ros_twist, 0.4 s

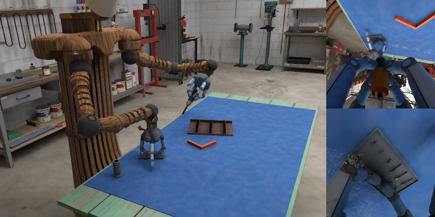R 468 -114 13, 0 0 -100, 87 49 0, 6, tips 0 -13 163, 146 0 157, 0 13 163, -144 0 160. L 548 274 279, -14 -79 -60, 61 41 -68, 25, tips 0 21 179, 22 0 178, 0 -23 179, -22 0 179. Base. Camera 1338 -1448 866, -48 81 -33, 87 50 -3

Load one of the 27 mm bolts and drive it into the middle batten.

right_twist: {linear: {x: 0.001, y: 0.004, z: -0.017}, angular: {x: 0.00, y: 0.00, z: 0.00}}
right_gripper: {position: 0.006}
right_thumb: {thumb_x: 0.000, thumb_y: 0.000, thumb_z: 0.000}
right_index: {index_x: 0.000, index_y: 0.000, index_z: 0.000}
right_middle: {middle_x: 0.000, middle_y: 0.000, middle_z: 0.000}
right_ring: {ring_x: 0.000, ring_y: 0.000, ring_z: 0.000}
left_twist: {linear: {x: 0.000, y: 0.000, z: 0.000}, angular: {x: 0.00, y: 0.00, z: 0.00}}
left_gripper: {position: 0.010}
left_thumb: {thumb_x: 0.000, thumb_y: 0.000, thumb_z: 0.000}
left_index: {index_x: 0.000, index_y: 0.000, index_z: 0.000}
left_middle: {middle_x: 0.000, middle_y: 0.000, middle_z: 0.000}
left_ring: {ring_x: 0.000, ring_y: 0.000, ring_z: 0.000}
cmd_vel: {linear: {x: 0.000, y: 0.000}, angular: {z: 0.000}}
